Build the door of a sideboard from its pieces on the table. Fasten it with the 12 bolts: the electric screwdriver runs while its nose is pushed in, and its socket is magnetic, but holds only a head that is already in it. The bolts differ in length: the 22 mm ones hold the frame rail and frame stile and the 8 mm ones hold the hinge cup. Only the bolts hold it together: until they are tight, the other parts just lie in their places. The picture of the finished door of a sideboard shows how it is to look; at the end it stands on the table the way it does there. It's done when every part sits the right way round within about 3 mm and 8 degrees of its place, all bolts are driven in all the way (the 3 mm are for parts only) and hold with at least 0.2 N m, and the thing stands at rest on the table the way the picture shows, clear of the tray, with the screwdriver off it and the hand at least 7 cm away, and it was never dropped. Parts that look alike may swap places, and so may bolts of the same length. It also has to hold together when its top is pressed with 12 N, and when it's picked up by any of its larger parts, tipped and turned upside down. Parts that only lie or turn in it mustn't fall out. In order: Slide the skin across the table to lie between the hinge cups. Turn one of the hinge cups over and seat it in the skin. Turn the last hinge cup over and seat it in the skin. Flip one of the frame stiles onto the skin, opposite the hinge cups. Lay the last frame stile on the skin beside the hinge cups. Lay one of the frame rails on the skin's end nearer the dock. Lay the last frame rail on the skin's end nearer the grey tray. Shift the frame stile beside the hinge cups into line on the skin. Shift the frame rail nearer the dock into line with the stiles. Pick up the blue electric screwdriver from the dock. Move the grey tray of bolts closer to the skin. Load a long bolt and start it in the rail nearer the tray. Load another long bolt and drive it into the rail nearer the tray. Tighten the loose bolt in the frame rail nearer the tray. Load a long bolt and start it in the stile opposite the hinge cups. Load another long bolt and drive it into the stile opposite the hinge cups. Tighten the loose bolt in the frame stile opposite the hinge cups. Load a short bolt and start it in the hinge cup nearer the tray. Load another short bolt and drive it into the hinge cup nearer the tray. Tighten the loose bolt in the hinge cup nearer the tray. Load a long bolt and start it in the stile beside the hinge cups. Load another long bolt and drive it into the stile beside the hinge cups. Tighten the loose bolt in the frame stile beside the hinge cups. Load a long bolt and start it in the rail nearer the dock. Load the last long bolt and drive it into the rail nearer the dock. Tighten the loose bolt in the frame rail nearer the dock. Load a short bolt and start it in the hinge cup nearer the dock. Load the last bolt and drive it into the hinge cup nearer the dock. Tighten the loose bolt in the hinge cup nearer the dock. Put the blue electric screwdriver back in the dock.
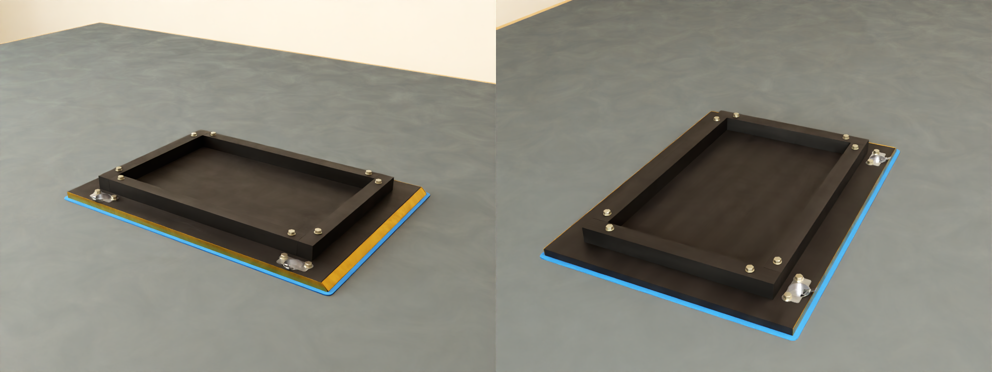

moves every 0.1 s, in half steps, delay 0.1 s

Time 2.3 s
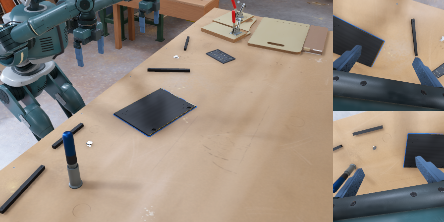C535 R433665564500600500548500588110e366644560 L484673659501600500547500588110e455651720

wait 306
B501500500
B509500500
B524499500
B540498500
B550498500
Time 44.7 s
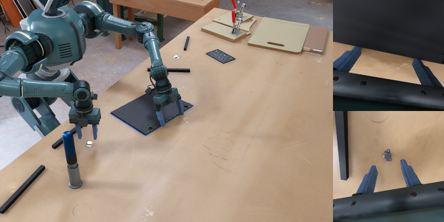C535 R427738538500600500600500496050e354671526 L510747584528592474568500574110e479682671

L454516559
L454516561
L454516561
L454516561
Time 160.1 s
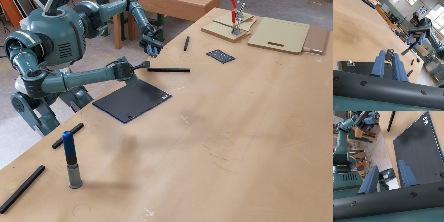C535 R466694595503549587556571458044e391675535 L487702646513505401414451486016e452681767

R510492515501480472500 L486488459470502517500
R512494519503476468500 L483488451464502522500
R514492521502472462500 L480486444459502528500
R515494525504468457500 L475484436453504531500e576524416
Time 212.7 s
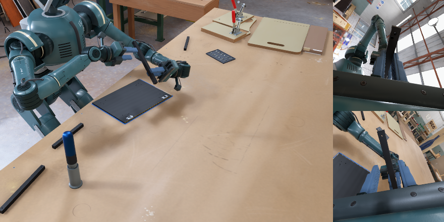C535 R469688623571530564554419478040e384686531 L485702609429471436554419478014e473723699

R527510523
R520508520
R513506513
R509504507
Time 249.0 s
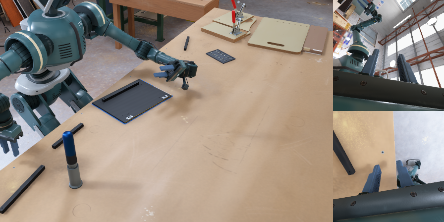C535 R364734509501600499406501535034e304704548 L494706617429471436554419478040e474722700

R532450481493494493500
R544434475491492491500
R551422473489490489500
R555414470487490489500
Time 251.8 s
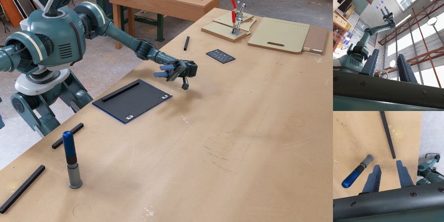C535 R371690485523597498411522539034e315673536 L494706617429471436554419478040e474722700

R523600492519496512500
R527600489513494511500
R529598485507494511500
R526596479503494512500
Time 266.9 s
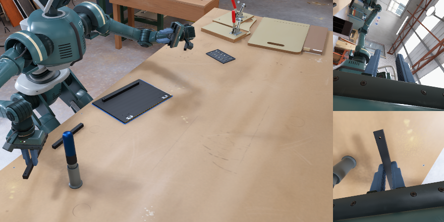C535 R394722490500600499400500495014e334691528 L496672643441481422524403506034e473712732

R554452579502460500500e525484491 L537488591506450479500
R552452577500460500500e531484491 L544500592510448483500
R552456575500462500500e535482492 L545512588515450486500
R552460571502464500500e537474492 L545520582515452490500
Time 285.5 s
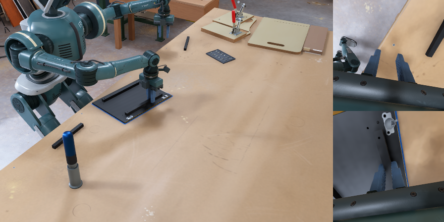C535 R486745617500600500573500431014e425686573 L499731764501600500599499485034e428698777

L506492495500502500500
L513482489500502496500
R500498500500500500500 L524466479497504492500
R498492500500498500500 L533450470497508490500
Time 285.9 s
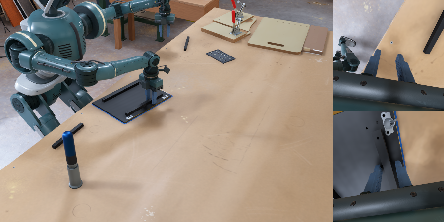C535 R486746617500600500572500431030e425686573 L502727761503600499599497483034e431696776

R500480500502496500500 L542434463497510486500
R500468500502496500500 L552422458494510484500
R500458500500496500500 L554416456494510483500
R500454500 L550414457494510483500
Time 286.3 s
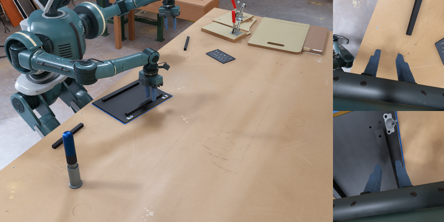C535 R486739617500600501574500433030e425683573 L512711753514599495596485476034e440689774

R500460500 L544410459496510482500
R500470500 L538406462496510482500
R500484498 L529404467496508482500
L521402472496506484500
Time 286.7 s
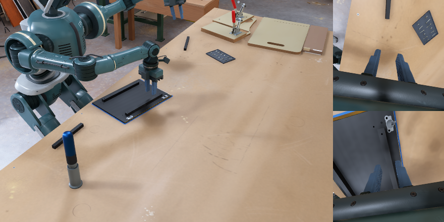C535 R486733617500600500574500433030e425679573 L521690745526596491591472470034e448680770

L514400476498504484500
R500500500 L508398481498502482500
L498402498496498484500
L489410515497494486500
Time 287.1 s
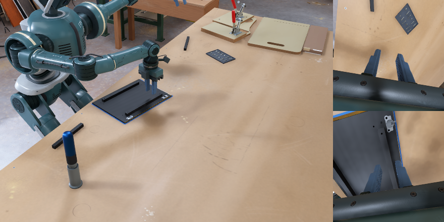C535 R486733617500600500574500433030e425679573 L522669741537592488587461470034e452671767

L485434530495492492500
L484464538494490497500e488486505
L484482542494488499500e479488512
L484498544494488503500e475496515
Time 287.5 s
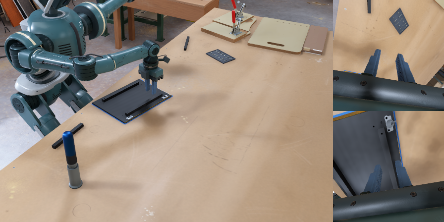C535 R486733617500600501574500433030e425679573 L519659749542590487587457478034e449667768

L487518546493488507500e479504514
L489532545493488511500e479512514
L492540539493490511500e485516512
L495546531493492511500e491520509
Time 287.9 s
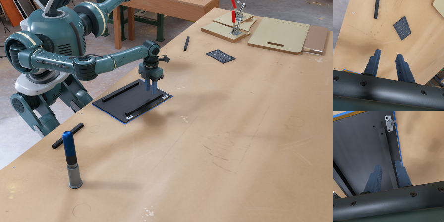C535 R486733617500600501574500433030e425679573 L516664758537592486591461487034e445669770

L499552526495494513500e493522507
L498550522495494513500e495520507
L497552514495496515500e493516507
L501556508495498515500e485502510
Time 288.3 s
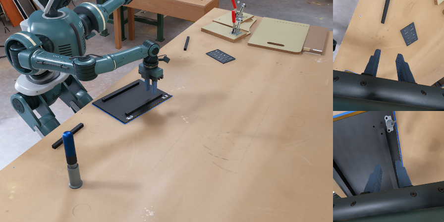C535 R486732617500600501574500433030e425679573 L516675762529594483595470493034e444673772

L501560508497500514500
L501568506498500516500e475478509
L504586498496500521500e486478503
L509598491498502524500
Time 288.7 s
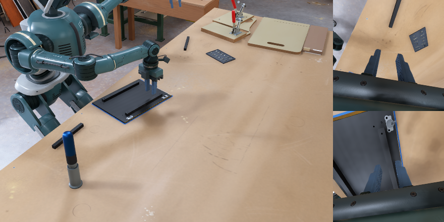C535 R486733617500600501574500433030e425679573 L517690763517597480598482493034e440670773

L513602485500504524500
L516602480502506520500
L520600478504506516500
L526598481507506511500
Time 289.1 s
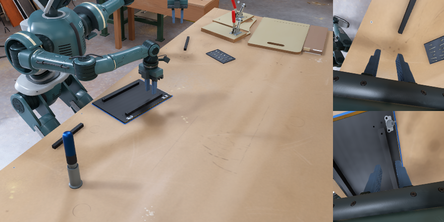C535 R486733617500600500574500433030e425679573 L520712759501598481599497489034e446677771

L535596488513506509500e542552476
L538590498516506502500
L539584510518506498500
L534580521518502496500
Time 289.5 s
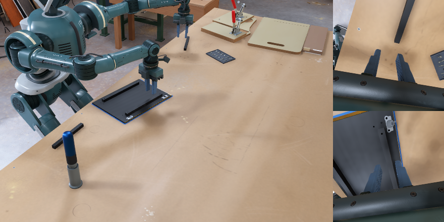C535 R486733617500600501574500433030e425679573 L528732759497600492599502485034e455687765

L528568519516500494500
L518556516512500495500
L509542509
L504530504
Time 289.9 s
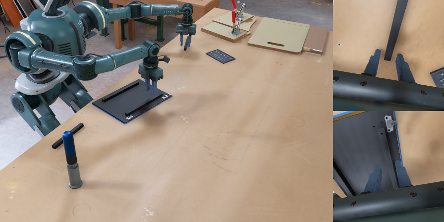C535 R486733617500600500574500433030e425679573 L532745762499600500599501485034e457692763

L500518502
L500508500
L500502500
hold
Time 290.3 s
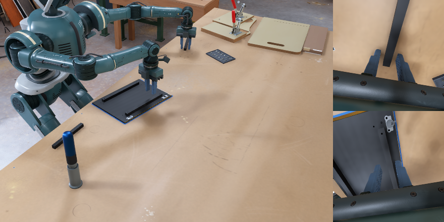C535 R486733617500600500574500433030e425679573 L532748762500600500599500485034e457693763

hold
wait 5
L500500500500500500466
hold
hold
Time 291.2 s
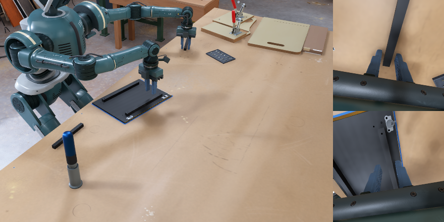C535 R486733617500600500574500433030e425679573 L532748762500600500599500485019e457693763

hold
hold
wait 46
R500498500500502500510 L500498500
R498496500502506500500 L500490500
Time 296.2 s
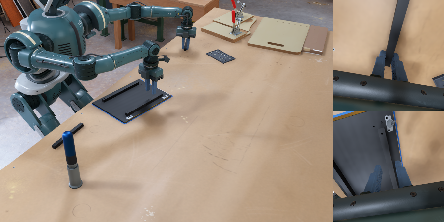C535 R486733617500600500574500433034e425679573 L532748762500600500599500485015e457693763

R494490503504510500500 L500478498500502500500
R490484503506518499500 L498466496
R486478501508524499500 L493458487496506498500
R482474502510530499500 L483454470492514497500
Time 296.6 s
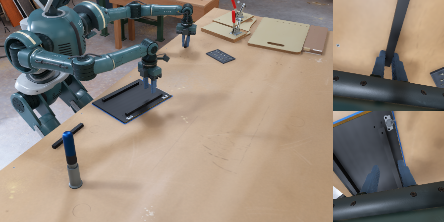C535 R484729617501600505565503424040e424678569 L531741761500600499598499483015e456690764

R482470504512532499500 L473452453486524497500
R482470504512534499500 L463456433479534496500
R482470504510534501500 L456462420476540496500
R482470504512534501500 L451466413474542497500e466448520
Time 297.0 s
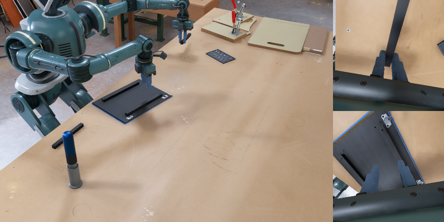C535 R480723618504599512544509411040e421676564 L524732747502599486592493461015e449680769

R482470504512534499500 L449466411471544495500
R482472502512534499500 L448464409471546495500
R484472504512534499500 L448464409471546495500
R484478504512534501500 L446470407471546495500
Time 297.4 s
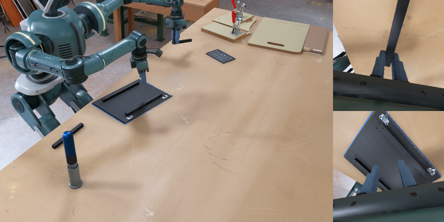C535 R477717619509598520520518404040e417675558 L513724728497594466574479436015e443671772

R484478502510534501500 L444472407471546495500
R482480502510534499500 L444476405469546495500
R484480502512534499500 L444478407469546495500
R484478502512534499500 L442482407471546495500
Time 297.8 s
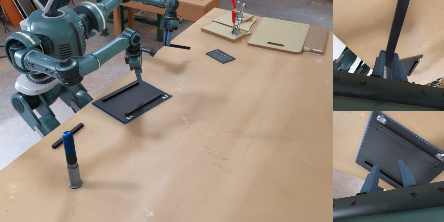C535 R473712619515596525495526403040e413674553 L500719708486585450548461421015e442671772

R484478504512534499500 L442482409471546495500
R484480504512534499500 L442482409471546495500
R484482502512534501500 L443484411471546495500
R484482502512534501500 L441484412471546495500
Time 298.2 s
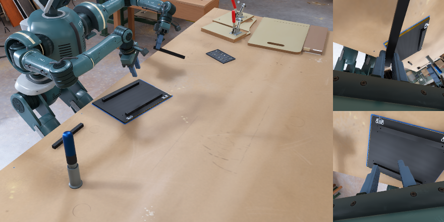C535 R470708620523593528471534411040e409673549 L488715688470575441517443419015e448678770

R484484500512534499500 L439486414471546495500
R484488500510534499500 L439490412471546495500e548558463
R486490499510534499500 L441496412471546495500
R484490502512534501500 L441498412471546495500
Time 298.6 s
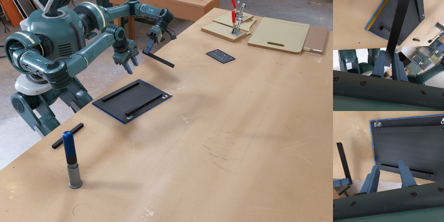C535 R466705620531591529450541424040e405672545 L474713669452564440488427432015e458691762

R484488502512534499500 L441502414471546495500
R484488500512534499500 L441502414471546493500
R484488500512534499500 L443502419471544495500
R486490501510530501500 L449502431475538494500
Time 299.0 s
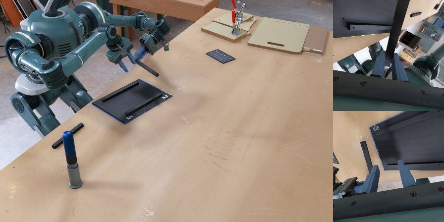C535 R463702620539588528433548443040e402671543 L461713651434554447466416457015e469706746

R490492501508524499500 L458502444481532496500
R492494499506516499500 L472500461486522497500
R494496499502508500500 L483500476492512499500
R498498500500504500500 L493500491496504498500
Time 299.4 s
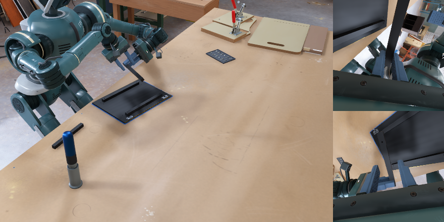C535 R461701620543586526427550454040e400670542 L454713642427550454458414473015e473712734

hold
L500500500500500500500
hold
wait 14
R502504502
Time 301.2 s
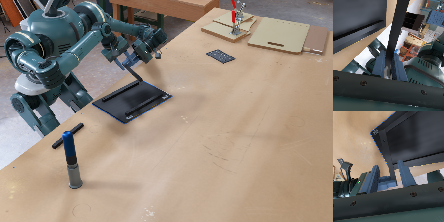C535 R461701620543586526426550455040e401670542 L454713641427550454457414474015e473712734

R506512503
R513522505
R517530506
R517536508500498500500
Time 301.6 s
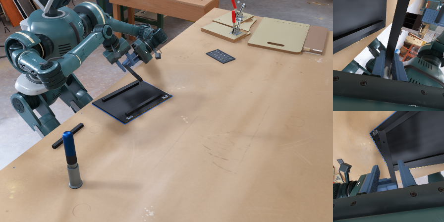C535 R463705621543586526426550455040e402672543 L454713641427550454457414474015e473712734

R517538510
R515532509
R513526507e509506505
R509516505
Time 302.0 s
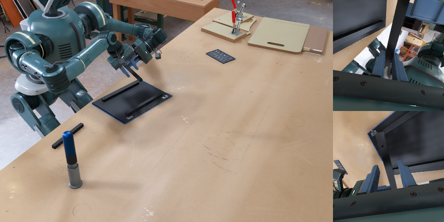C535 R467712623543586527427550454040e405675544 L454713641426550454457413474015e473712734

R506512503
hold
hold
R500500500502500500460
